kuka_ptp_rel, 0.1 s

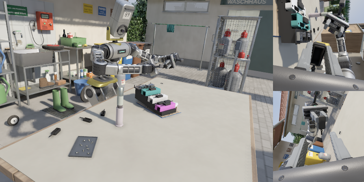R joints 77 49 -84 105 -12 34 -30, 433 1 269, 0 100 -5, 51 -4 -86, 47. L joints 46 57 -36 97 -42 70 4, 440 159 253, -1 -97 -24, -33 -22 92, 25. Torso joints 345. Base. Camera 960 -1260 526, -46 83 -32, 86 50 7

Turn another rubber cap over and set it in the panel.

R: PTP_REL {A1 -0.82, A2 -0.16, A3 0.67, A4 0.30, A5 0.78, A6 -0.39, A7 -0.46}
L: PTP_REL {A1 -0.20, A2 -2.95, A3 0.24, A4 0.51, A5 -0.21, A6 -2.50, A7 -1.83}
L: GRIP(0.2)
